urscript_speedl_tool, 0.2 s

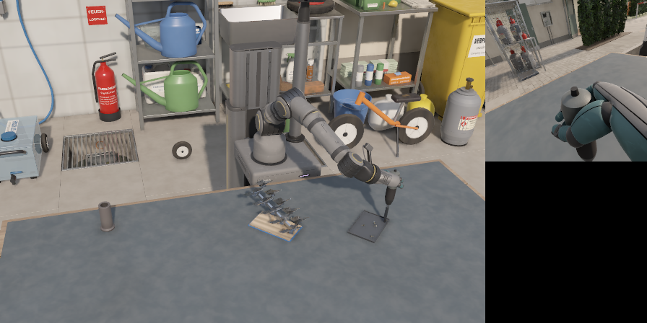R 523 922 1413, 47 56 68, 80 7 -60, 2, tips 13 28 103, 17 45 104, 3 41 103. Base. Camera 1843, 1 52 86, 100 -1 0

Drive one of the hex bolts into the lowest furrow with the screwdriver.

speedl(in_tool([0.005, 0.003, -0.008, 0.00, 0.00, 0.00]), a=5)
rq_move(255)
set_thumb([0.000, 0.000, 0.000])
set_index([0.000, 0.000, 0.000])
set_middle([0.000, 0.000, 0.000])
set_base([0.000, 0.000, 0.00])
